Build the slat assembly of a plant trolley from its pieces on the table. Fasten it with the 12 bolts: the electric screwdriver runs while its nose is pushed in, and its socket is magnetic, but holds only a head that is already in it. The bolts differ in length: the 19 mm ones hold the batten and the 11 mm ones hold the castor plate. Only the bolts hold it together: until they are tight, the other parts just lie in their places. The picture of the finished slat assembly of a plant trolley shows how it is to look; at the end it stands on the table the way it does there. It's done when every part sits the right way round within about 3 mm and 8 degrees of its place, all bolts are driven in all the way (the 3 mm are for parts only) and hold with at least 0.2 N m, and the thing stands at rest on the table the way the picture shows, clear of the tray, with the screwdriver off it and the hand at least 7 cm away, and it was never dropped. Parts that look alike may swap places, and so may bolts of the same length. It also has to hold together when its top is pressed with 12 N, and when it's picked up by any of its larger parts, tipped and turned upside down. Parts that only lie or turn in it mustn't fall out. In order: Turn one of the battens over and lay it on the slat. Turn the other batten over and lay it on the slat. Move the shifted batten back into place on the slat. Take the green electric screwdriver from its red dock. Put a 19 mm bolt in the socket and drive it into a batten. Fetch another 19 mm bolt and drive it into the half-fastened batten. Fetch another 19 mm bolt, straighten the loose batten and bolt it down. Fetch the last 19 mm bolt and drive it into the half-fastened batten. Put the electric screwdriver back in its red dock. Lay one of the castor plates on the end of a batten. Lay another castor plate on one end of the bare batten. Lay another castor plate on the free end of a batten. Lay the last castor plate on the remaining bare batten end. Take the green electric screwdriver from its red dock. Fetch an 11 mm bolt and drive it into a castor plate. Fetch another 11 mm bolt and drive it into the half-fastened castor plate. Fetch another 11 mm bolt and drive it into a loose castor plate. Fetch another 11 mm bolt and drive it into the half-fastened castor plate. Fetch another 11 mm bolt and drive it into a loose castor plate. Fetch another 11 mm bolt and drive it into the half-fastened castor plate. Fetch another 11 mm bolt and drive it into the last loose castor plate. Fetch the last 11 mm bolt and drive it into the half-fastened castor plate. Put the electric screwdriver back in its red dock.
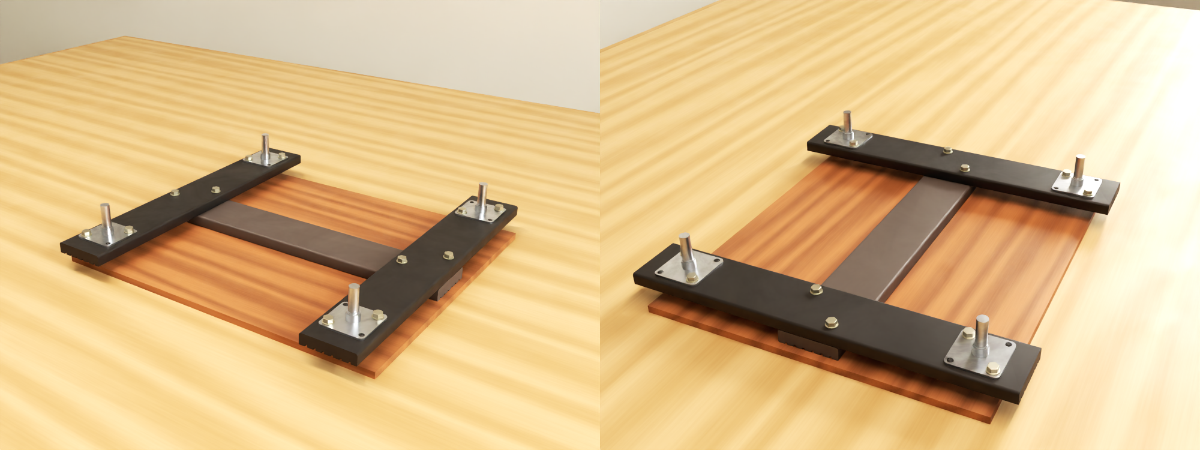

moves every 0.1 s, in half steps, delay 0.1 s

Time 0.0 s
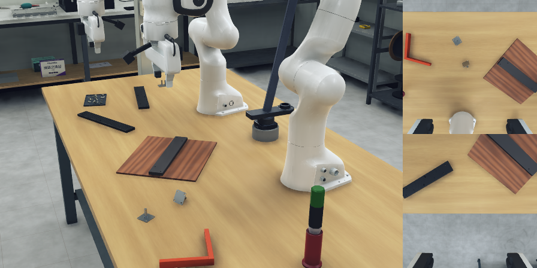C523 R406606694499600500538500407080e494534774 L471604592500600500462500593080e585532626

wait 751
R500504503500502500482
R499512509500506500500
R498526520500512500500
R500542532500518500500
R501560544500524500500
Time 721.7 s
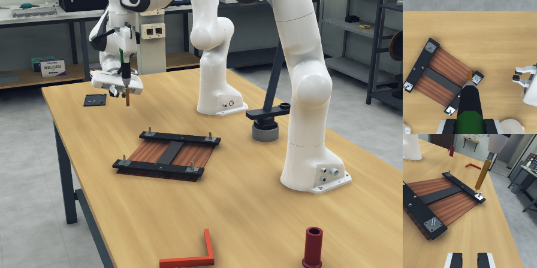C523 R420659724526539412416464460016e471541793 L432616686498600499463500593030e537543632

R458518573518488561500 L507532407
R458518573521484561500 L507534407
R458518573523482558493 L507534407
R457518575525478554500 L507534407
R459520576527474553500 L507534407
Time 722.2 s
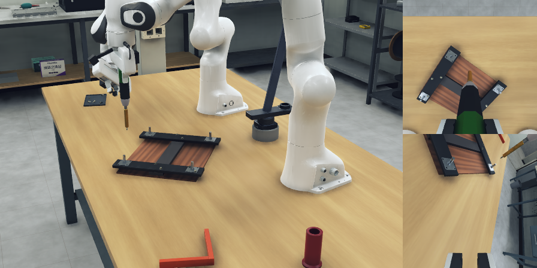C523 R409663744509563423453434441015e477538791 L433626661498600500463500593030e543539627

R457522579529470549500 L507536407
R457522582531466546500 L504538417
R457522582532464542500e488508521 L504542439
R455522581534460539500 L504542466
R454522583535456534500 L503532485
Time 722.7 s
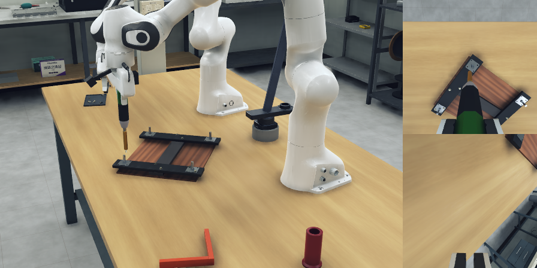C523 R397668767498583444505444417009e476539794 L435637640498600500462500593030e544538622

R454520583534454529500 L501518496
R456522584534452524500 L500508500
R456522584535448520500
R456520584536448515500
R457520582535448510500
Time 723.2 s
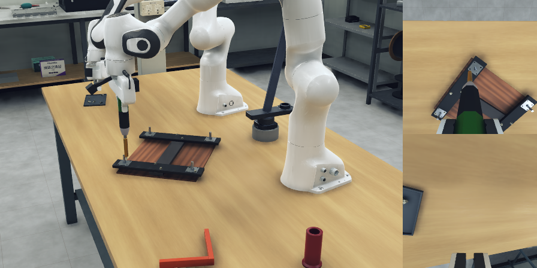C523 R385674790497596471555478419009e469543800 L435641639498600499462500593030e542539622

R457520582534446507500
R459524579534448504500
R465532564526458501500
R476544542517472500500
R489556519509488501500
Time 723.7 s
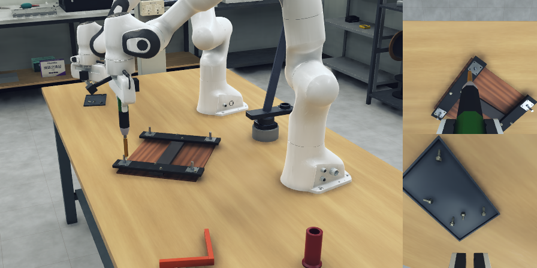C523 R375680809500600498586499449009e460549803 L435641639498600499462500593030e542539622

R498558503
R500544497
R500526497
hold
R501504498
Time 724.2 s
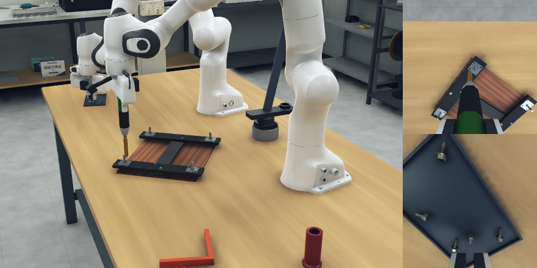C523 R374691811500600500587500451009e453556805 L435641639498600499462500593030e542539622

hold
hold
hold
hold
hold
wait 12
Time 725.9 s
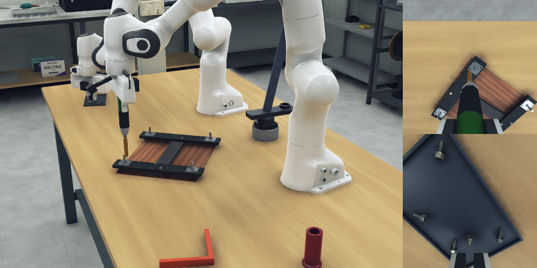C523 R374691810499600500587501451009e453557805 L435641639498600499462500593030e542539622

hold
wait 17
L500502500
L501512498
L503522500500500503500
L503522500
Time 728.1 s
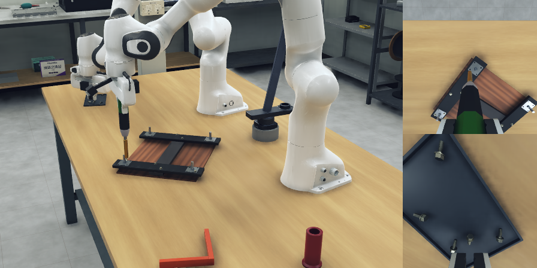C523 R374691810499600500587500451009e453557805 L435643639498600499462500593030e542539622

hold
hold
hold
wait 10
L500502500
L500508500
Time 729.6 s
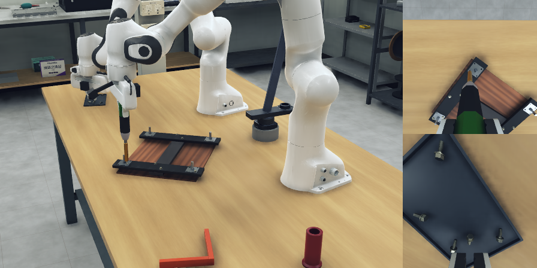C523 R374691810499600500587501451009e453557805 L435645639497600499462499593030e541540622

L500512500
L500510500
L500508500
L500508500
L500510500
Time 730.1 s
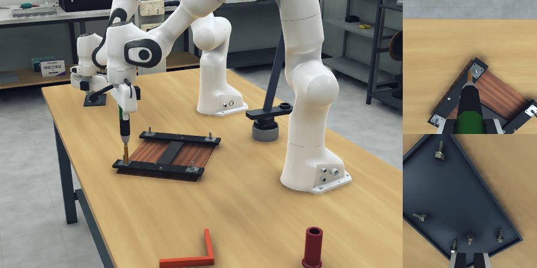C523 R374691810499600500587501451009e453557805 L435648639497600500462499593030e540540621

L501512498
hold
L503510500
hold
hold
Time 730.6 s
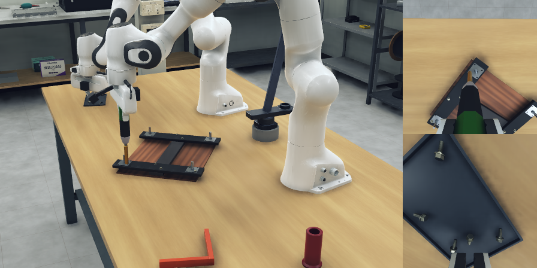C523 R374691810499600500587501451009e453557805 L435648639497600500462499593030e539540621

hold
hold
hold
L500510500
hold
